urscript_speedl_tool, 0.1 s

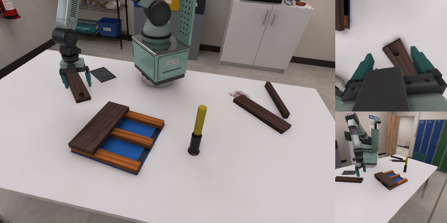R -393 578 858, 5 100 -5, -98 4 -18, 93. Camera 684, 4 65 76, 100 -5 0

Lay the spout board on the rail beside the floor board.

speedl(in_tool([-0.210, 0.048, -0.031, -0.05, -0.09, -0.56]), a=5)
rq_move(0)
